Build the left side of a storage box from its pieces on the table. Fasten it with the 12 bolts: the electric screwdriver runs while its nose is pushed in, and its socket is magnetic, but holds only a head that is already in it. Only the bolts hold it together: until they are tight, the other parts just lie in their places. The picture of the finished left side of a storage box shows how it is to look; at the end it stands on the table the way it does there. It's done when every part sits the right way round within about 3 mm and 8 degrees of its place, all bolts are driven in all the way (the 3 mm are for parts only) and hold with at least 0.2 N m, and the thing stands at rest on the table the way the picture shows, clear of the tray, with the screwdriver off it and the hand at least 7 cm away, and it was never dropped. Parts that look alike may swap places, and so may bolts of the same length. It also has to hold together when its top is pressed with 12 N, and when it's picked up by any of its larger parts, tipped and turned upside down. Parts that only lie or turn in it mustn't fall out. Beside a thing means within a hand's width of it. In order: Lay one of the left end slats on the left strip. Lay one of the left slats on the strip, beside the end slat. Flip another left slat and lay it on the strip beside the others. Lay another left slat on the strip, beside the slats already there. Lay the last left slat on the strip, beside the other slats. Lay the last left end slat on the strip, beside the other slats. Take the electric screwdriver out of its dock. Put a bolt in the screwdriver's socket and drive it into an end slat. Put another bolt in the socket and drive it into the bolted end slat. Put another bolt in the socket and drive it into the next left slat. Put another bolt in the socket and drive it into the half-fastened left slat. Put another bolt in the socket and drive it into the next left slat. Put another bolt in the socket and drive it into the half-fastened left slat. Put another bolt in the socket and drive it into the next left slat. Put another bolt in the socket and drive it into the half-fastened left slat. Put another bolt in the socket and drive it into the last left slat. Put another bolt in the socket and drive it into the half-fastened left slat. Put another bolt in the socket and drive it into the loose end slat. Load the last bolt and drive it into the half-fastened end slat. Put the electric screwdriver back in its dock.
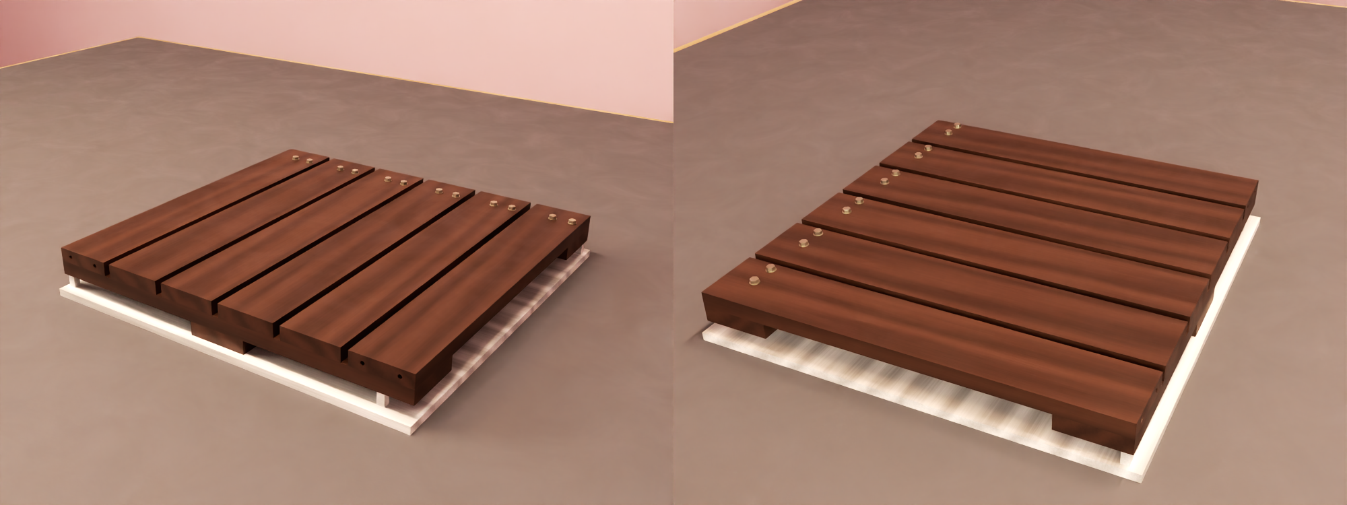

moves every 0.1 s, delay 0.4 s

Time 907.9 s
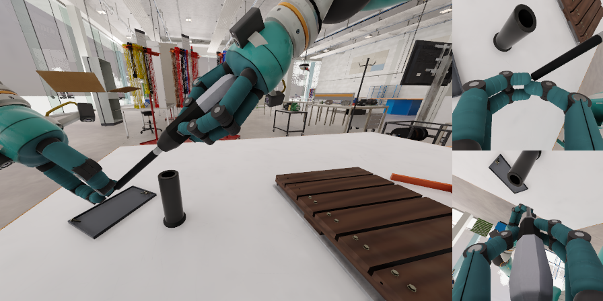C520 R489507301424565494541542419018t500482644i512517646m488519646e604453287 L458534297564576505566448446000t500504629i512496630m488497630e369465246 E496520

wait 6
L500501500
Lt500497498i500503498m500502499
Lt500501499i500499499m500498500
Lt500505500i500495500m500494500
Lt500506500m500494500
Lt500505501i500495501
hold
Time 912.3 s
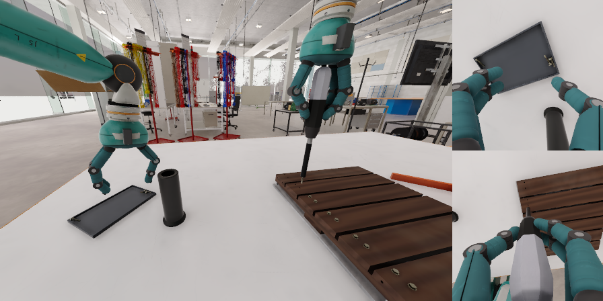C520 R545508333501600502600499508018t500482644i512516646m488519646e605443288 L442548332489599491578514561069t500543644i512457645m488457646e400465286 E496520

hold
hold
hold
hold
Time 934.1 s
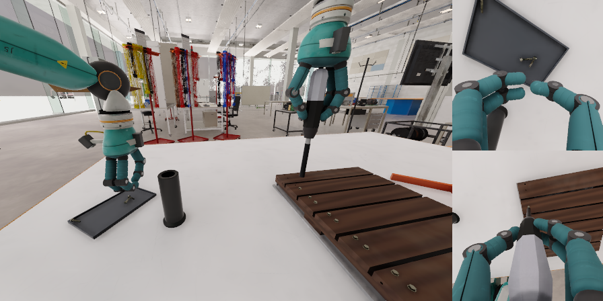C520 R545507330500600502600499507019t500482644i512516646m488520646e605444284 L443551330500600500495500600006t500512629i512489631m488490631e396466278 E496520

hold
hold
hold
Rt500528486
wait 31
Rm500477490
hold
hold
hold
hold
hold
hold
hold
hold
hold
hold
hold
hold
hold
hold
hold
hold
hold
L499500500500499500500
L499502500500495500500
L498506501500490500500
L498511502500484499500
L497514503499479499500
L497516503499479499500
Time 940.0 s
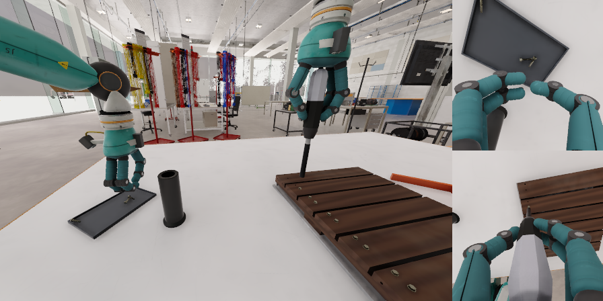C520 R545508330500600502600499507019t500482644i512516646m488520646e605444284 L443552330500600500494500600006t500512629i512489631m488490631e396466278 E496520

L498515502500482499500
L499514501500488500500
L499511501500494500500
L500508501
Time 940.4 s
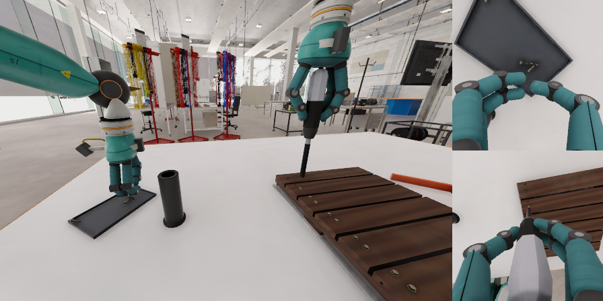C520 R545508330500600502600499507019t500482644i512516646m488520646e605444284 L442556331501600499472501596006t500512629i512489631m488490631e397469279 E496520

L500505500
L500503499500500500500
L500503499
R500500500 Li500499500m500499500
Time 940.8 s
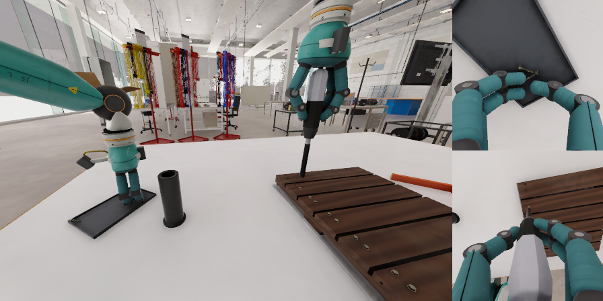C520 R545508330500600502600499507019t500482644i512516646m488520646e605444284 L442562332502600499454501589006t500512629i512489631m488490631e398473279 E496520

hold
Lt500500501
Li500499501
hold
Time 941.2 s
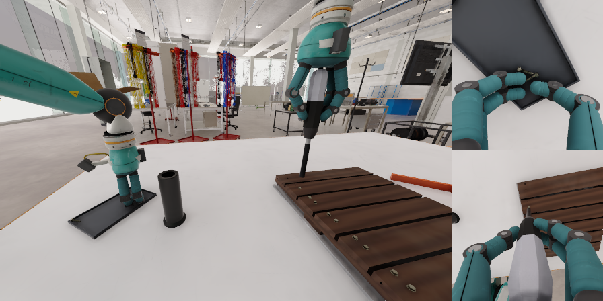C520 R545508330500600502600499507019t500482644i512516646m488520646e605444284 L442563332502600500454501589005t500512629i512490630m488490630e398473279 E496520

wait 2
Lm500499501
Lt500496501i500504501m500504501
L500503499
Lt500496500i500505500m500505500
Li500502500m500502500
Lt500497498i500502499m500503498
Lt500494496i500505497m500506497
L499502499t500491494i500508496m500508496
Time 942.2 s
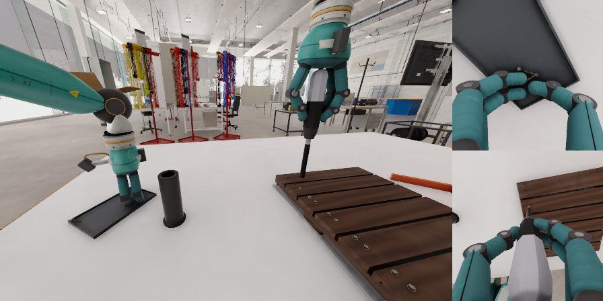C520 R545508330500600502600499507019t500482644i512516646m488520646e605444284 L442563332502600500454501589000t500509629i512492630m488492631e398473279 E496520

L499499499t500493496i500506497m500506497
L499495499t500495498i500504499m500503499
L500490500t500498499i500502500m500501500
L501487500i500503500
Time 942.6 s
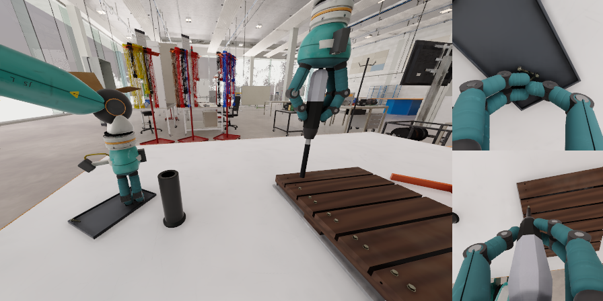C520 R545508330500600502600499507019t500482644i512516646m488520646e605444284 L442563332502600500454501589000t500505627i512495629m488495629e398473279 E496520

L500487500t500497498i500503499m500502499
L500489501i500503499
L500492501t500496497i500504498m500503498
L500496500t500495497
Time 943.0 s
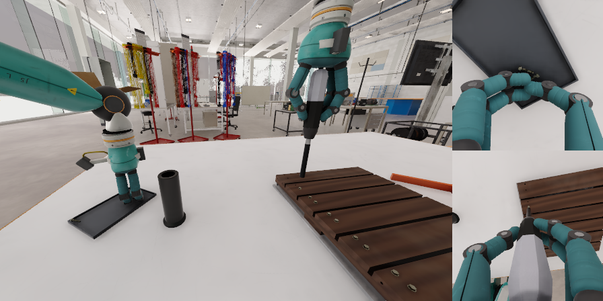C520 R545508330500600502600499507019t500482644i512516646m488520646e605444284 L441561332502600499454501589000t500504628i512496629m488497629e397472279 E496520

Lm500504498
Lt500494496i500505497
Lm500505498
Lt500493496i500506497
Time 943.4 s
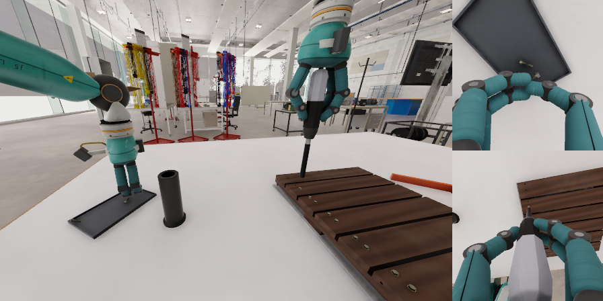C520 R545508330500600502600499507019t500482644i512516646m488520646e605444284 L442556332502600499454501589000t500505628i512496630m488497629e397470279 E496520

Lt500493495m500505497
Lt500493496
hold
hold
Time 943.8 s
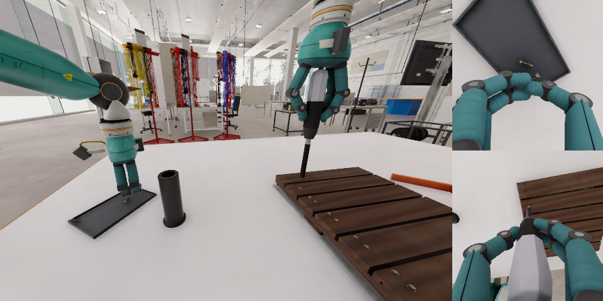C520 R545508330500600502600499507019t500482644i512516646m488520646e605444284 L442556332502600499454501589000t500505628i512496630m488498629e397469279 E496520

Lm500504498
hold
Lt500494496
Li500506497
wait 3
Lt500495496
hold
hold
L500498499t500494496
L500494498
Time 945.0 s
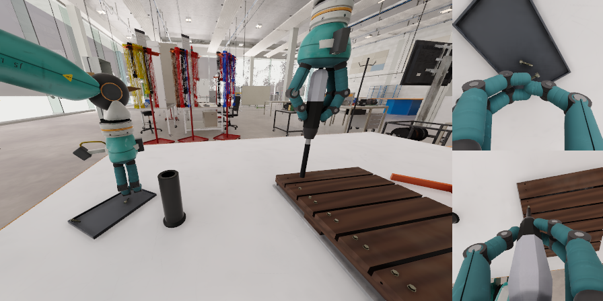C520 R545508330500600502600499507019t500482644i512516646m488520646e605444284 L442556332502600499454501589000t500504629i512496630m488498630e397470279 E496520

L501489496500501500500
L503484492500506498500
R499499499500500501500 L505481488501513496500
R495498496500500503500 L506481484503523494500e485487488
R490498492500499506500 L507483481504532492500
R481497487500498510500 L509486480506541490500
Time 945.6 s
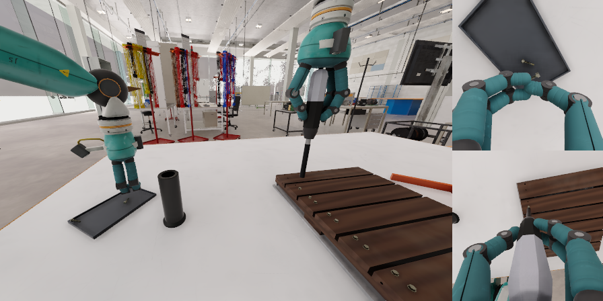C520 R545508330500600502600499507019t500482644i512516646m488520646e605444284 L442554331502600499454501589000t500504629i512496630m488498630e396468278 E496520

R474496483499498514500 L509490479508547488500
R468495480499497518500m500476490e510503493 L509492479511549488500
R465494478499497520500 L510491479514548488500i500505497
R464494476499497521500t500527486 L510491479516548488500
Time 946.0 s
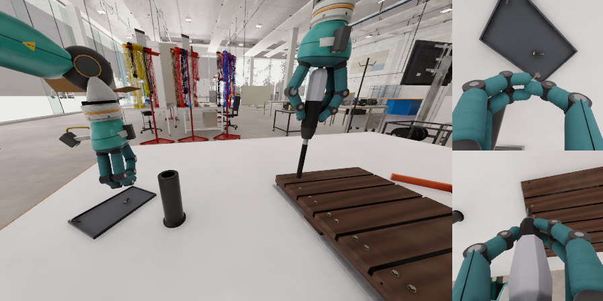C520 R543507329496600502600504508019t500482644i512516646m488520646e606444284 L445546325510599501486500599000t500504629i512496630m488498630e389463273 E496520

R463497475499497521500 L509492478518548489500
R462497476500497521500 L509492479520546489500
R462497476500497521500e506511498 L508492478522545489500e485501478
R464497477500497521500 L508492478525544489500
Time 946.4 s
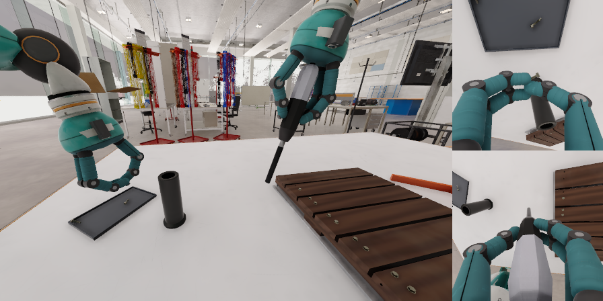C520 R529506320471596500595529512018t500482644i512516646m488520646e610446281 L450542316529596503552481583000t500504629i512496630m488498630e381464264 E496520

R466498479500497520500 L508492479526541489500
R468500482500498517500 L507493481525537490500
R472502487500499513500 L506495485521530492500
R479504491500499508500 L505497490515520495500
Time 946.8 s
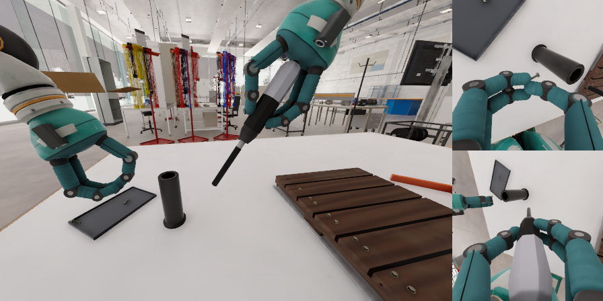C520 R512505310443582498581556516018t500482644i512516646m488520646e613452280 L454538306547588504586453523000t500504629i512496630m488498630e374466255 E496520

R486505495 L503498494510513497500
R492504498500500501500 L501498497505506498500
R496502500 L500500499
R498501500
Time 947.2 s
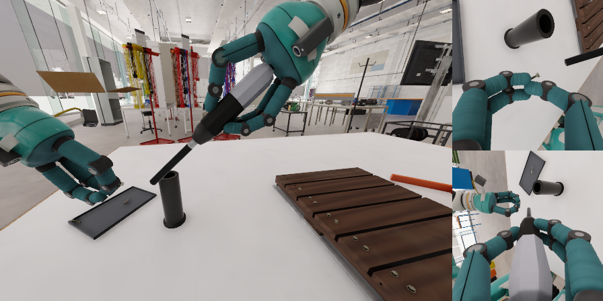C520 R498504302425566496564574518018t500482644i512516646m488520646e613458282 L457535298561579505573446459000t500504629i512496630m488498630e369467246 E496520

hold
hold
hold
hold
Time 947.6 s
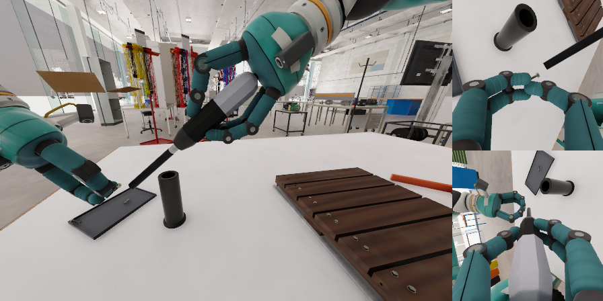C520 R493506301423564496562576518018t500482644i512516646m488520646e610460284 L458534296564576505566448446000t500504629i512496630m488498630e368468244 E496520

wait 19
Ri500479492
Rm500476489
hold
Ri500479491
hold
hold
hold
hold
hold
hold
hold
R500499500
R498498500
R497497500e497495502
R496497499
R495497499
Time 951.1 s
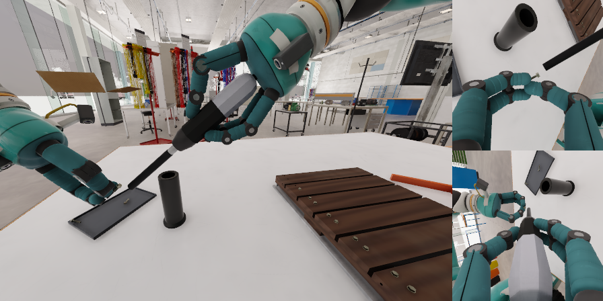C520 R493506301423564496562576518018t500482644i512516646m488520646e610460284 L458534296564576505566448446000t500504629i512496630m488498630e368468244 E496520

R494497499
R496498500
R497499500 L500499500
R497500500
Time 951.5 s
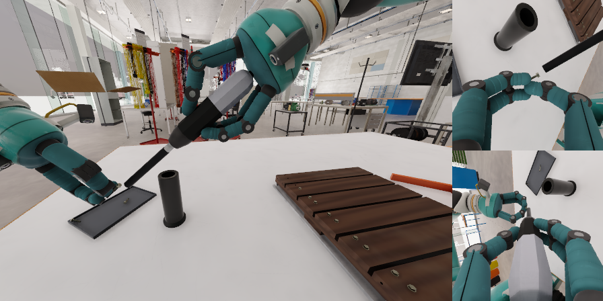C520 R492505301423564496562576518018t500482644i512516646m488520646e609458285 L458534296564576505566448446000t500504629i512496630m488498630e368468245 E496520

R498501500
R498501500499501500500
R498501500497502500500
R499501500493506500500 Lt500495497m500503498
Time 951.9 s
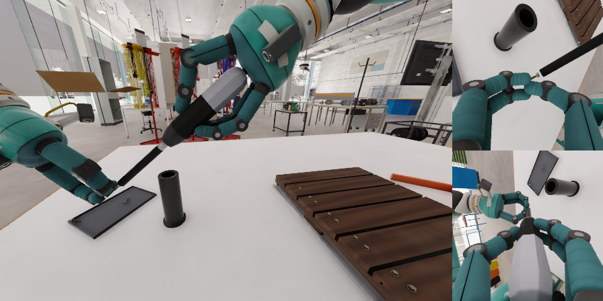C520 R490505301423564496562576518018t500482644i512516646m488520646e607458286 L458534296564576505566448446000t500504629i512496630m488498630e368468244 E496520

R499501500489509499500
R499500500485512499500
R499500500482515498500 Lt500496497i500505498
R500500500480517498500
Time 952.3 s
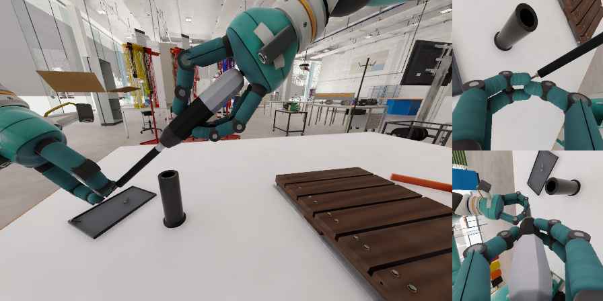C520 R489505301423564496562577514018t500482644i512516646m488520646e607458286 L458534296564577505566448446000t500504629i512496630m488498630e368468244 E496520

R500500499480517498500
R500500500480517498500
R500500500480517499500e497490500
R500500500480517499500 Le501497502
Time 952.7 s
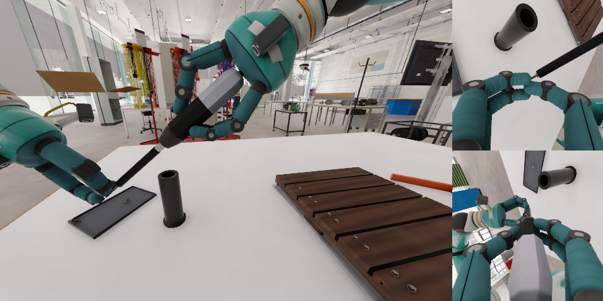C520 R489506301423564496564575484018t500482644i512516646m488520646e606456287 L458534296564576505566448446000t500504629i512496630m488497630e368468244 E496520

R500500500480517498500
R501500500482515498500
R501500500485513499500
R500500500489509499500
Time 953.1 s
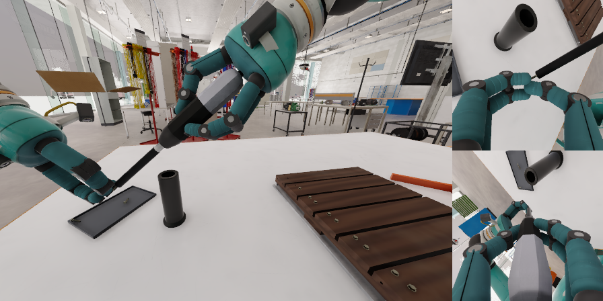C520 R489506301424565496556563447018t500482644i512516646m488520646e605453287 L458534296564576505566448446000t500504629i512496630m488497630e368467244 E496520

R500500500494505499500
R500500500497503500500
hold
hold
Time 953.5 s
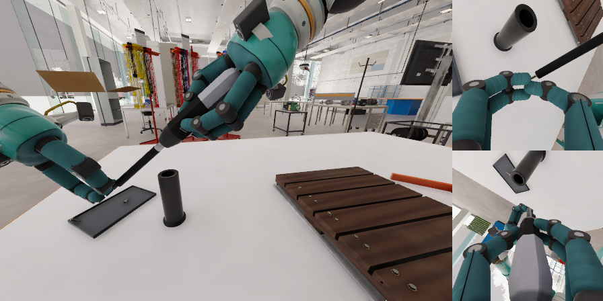C520 R489506301425565496543546422018t500482644i512516646m488520646e604450287 L458533297564576505566448446000t500504629i512496630m488497630e368466245 E496520

hold
hold
hold
hold
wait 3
